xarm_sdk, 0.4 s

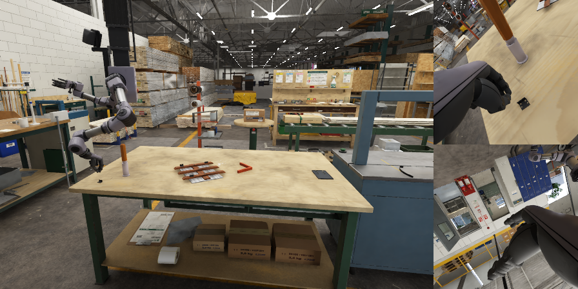R 578 -352 1377, 84 37 40, -28 92 -27, 96, tips 15 -12 123, 26 102 126, 5 106 125, -16 106 122, -40 103 103. L 176 432 833, 0 0 -100, 62 78 0, 0, tips 16 -46 120, 21 -56 123, 5 -54 122, -11 -40 62, -27 -38 57. Base. Camera -157 2006 1384, -27 -93 -26, -96 28 0
right.set_servo_cartesian([578.4, -351.8, 1376.9, -34.3, 61.4, -14.0])
right.set_gripper_position(850)
right.move_thumb(15.3, -12.5, 122.9)
right.move_index(25.5, 101.9, 125.6)
right.move_middle(5.0, 106.4, 125.1)
right.move_ring(-16.1, 106.1, 121.8)
right.move_little(-39.8, 102.5, 102.9)
left.set_servo_cartesian([176.0, 431.7, 832.9, -179.9, 0.1, 141.7])
left.set_gripper_position(0)
left.move_thumb(15.9, -46.1, 120.1)
left.move_index(21.3, -56.4, 123.2)
left.move_middle(5.0, -53.8, 122.3)
left.move_ring(-11.4, -40.3, 61.8)
left.move_little(-27.2, -37.9, 56.6)
base.move(0.0, 0.0, 0.0)

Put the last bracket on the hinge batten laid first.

right.move_thumb(15.2, -12.6, 122.9)
right.move_index(26.2, 105.1, 124.5)
right.move_middle(5.0, 106.3, 125.3)
right.move_ring(-16.3, 106.4, 121.6)
right.move_little(-39.7, 102.0, 103.1)
left.set_servo_cartesian([176.4, 431.4, 832.6, -179.9, 0.1, 141.7])
left.set_gripper_position(99)
left.move_thumb(14.9, -33.5, 124.0)
left.move_index(21.3, -60.4, 125.3)
left.move_middle(5.0, -60.0, 125.4)
left.move_ring(-11.4, -40.3, 65.9)
left.move_little(-27.2, -37.9, 60.0)
base.move(0.1, 0.0, 0.0)
